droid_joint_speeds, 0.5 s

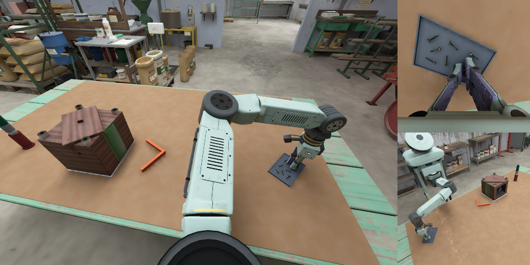R joints -9 103 99 91 77 81 -155, 677 -323 20, 0 0 -100, 97 -26 0, 6. Torso joints 581. Base. Head 10 43. Camera 237 14 556, 72 12 -68, 17 -99 0

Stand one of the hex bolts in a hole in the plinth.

[-0.14, 0.10, -0.11, 0.09, -0.09, 0.11, 0.22, 0.97, 0.000, 0.000, 0.000, 0.000, 0.00, 0.00]
